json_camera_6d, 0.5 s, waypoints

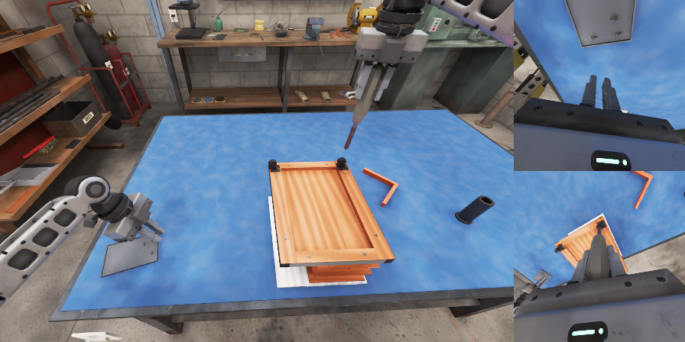R 256 -178 468, 0 70 71, 98 16 -15, 29. L -275 176 565, 39 65 65, 8 -73 68, 12. Base. Head 0 45. Camera 1366, 0 -71 -71
{"right": {"position": [0.256, -0.178, 0.468], "rotation": [0.217, -0.695, 0.686, 0.976, 0.156, -0.152], "gripper": 0.029}, "left": {"position": [-0.275, 0.176, 0.565], "rotation": [-0.916, 0.216, 0.337, 0.080, -0.726, 0.683], "gripper": 0.012}, "base": [0.000, 0.000, 0.000], "head": [-0.001, 0.785]}

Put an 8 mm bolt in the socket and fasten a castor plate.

{"right": {"position": [0.275, -0.176, 0.484], "rotation": [0.217, -0.696, 0.684, 0.976, 0.153, -0.154], "gripper": 0.000}, "left": {"position": [-0.314, 0.175, 0.564], "rotation": [-0.678, -0.432, 0.595, 0.717, -0.566, 0.407], "gripper": 0.012}, "base": [0.000, 0.000, 0.000], "head": [-0.003, 0.785]}
